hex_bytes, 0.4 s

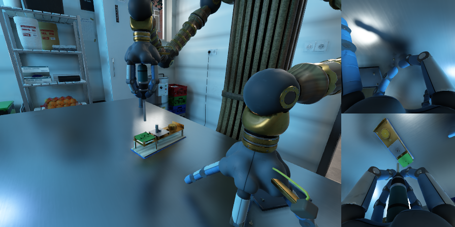R -102 116 602, 0 100 -1, -60 -1 -80, 24, tips 0 -21 178, 21 1 178, -1 23 178, -23 -1 178. L 170 332 269, 0 100 0, -62 0 -79, 10, tips 0 15 163, 145 0 158, 0 -15 163, -146 0 157. Base. Camera 345, 0 32 95, 100 -1 0

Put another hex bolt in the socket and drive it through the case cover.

800800800800800800F3A80080080080080080080080080080080080084A8067F6800800800EE180081A8048008008008007E8804800800800800800800
